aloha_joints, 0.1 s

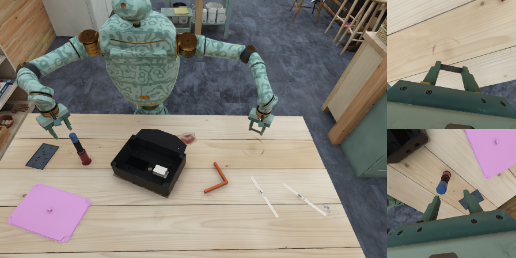R joints 84 54 -65 99 132 -131 39, 497 -309 260, 0 1 -100, 78 -63 0, 56. L joints 61 86 -65 83 117 -94 -7, 394 599 155, 0 0 -100, -52 -86 0, 50. Torso joints 320. Base. Camera 1183 207 1083, -65 5 -76, 3 100 4
[1.064, 1.505, -1.127, 1.447, 2.046, -1.638, -0.124, 0.45, 1.461, 0.938, -1.140, 1.725, 2.297, -2.283, 0.681, 0.51, 0.320, 0.000, 0.000, 0.000]

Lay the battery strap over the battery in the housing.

[1.065, 1.503, -1.125, 1.473, 2.041, -1.644, -0.110, 0.36, 1.461, 0.938, -1.140, 1.724, 2.298, -2.285, 0.679, 0.51, 0.320, 0.000, 0.000, 0.000]
